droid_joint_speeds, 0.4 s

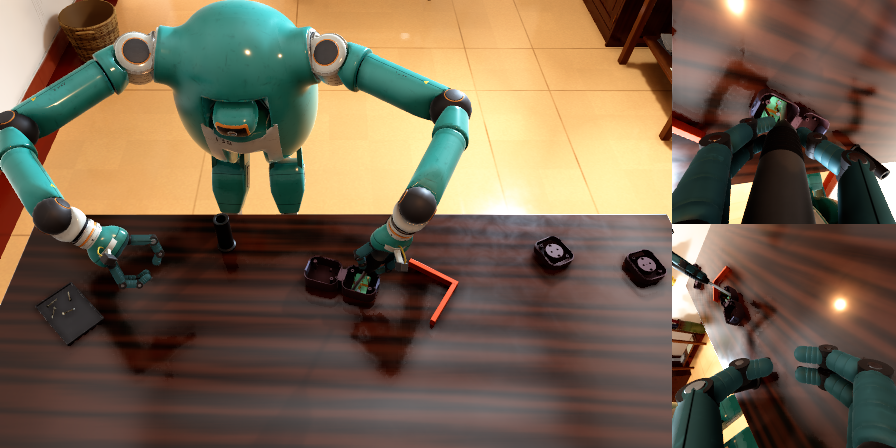R joints 77 68 -52 91 -63 63 -95, 551 -146 913, 5 69 -72, 60 -60 -53, 20, tips 0 -19 129, 12 18 131, -12 18 131. L joints 77 79 -52 86 -72 85 -56, 516 331 890, -7 -32 -94, 18 -93 31, 23, tips 0 21 145, 12 -17 146, -12 -22 146. Torso joints 424. Base. Camera 1258 241 1935, -64 1 -77, 0 100 1

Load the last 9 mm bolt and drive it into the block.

[0.00, 0.00, 0.00, 0.01, 0.00, 0.00, 0.00, 0.84, 0.000, 0.000, 0.000, 0.000, 0.000, 0.000, 0.000, 0.000, 0.000, -0.10, 0.03, 0.07, -0.18, 0.21, 0.01, -0.25, 0.93, 0.000, 0.000, 0.000, 0.000, 0.000, 0.000, 0.000, 0.000, 0.000, 0.000, 0.000, 0.000, 0.000]
